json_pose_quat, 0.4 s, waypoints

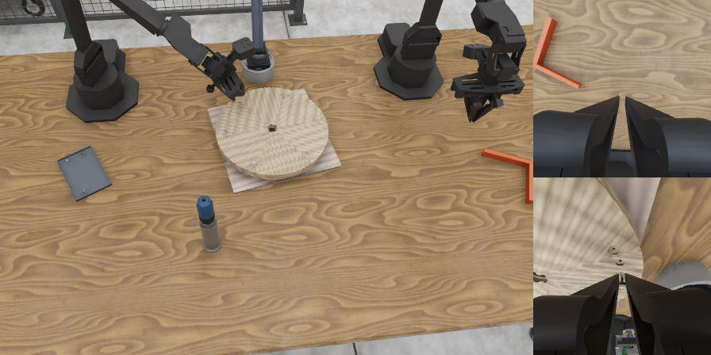R 155 -61 838, -17 51 -84, -94 -33 -1, 6. L 400 469 957, 10 0 -100, -1 -100 -1, 6. Camera 1031 -111 1744, -54 8 -84, 11 99 2
{"right": {"position": [0.155, -0.061, 0.838], "rotation": [0.165, -0.783, 0.554, 0.228], "gripper": 0.006}, "left": {"position": [0.400, 0.469, 0.957], "rotation": [0.003, -0.999, 0.005, -0.048], "gripper": 0.006}}

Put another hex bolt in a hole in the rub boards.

{"right": {"position": [0.157, -0.061, 0.826], "rotation": [0.169, -0.788, 0.548, 0.224], "gripper": 0.000}, "left": {"position": [0.400, 0.469, 0.956], "rotation": [-0.002, -0.999, 0.004, -0.044]}}
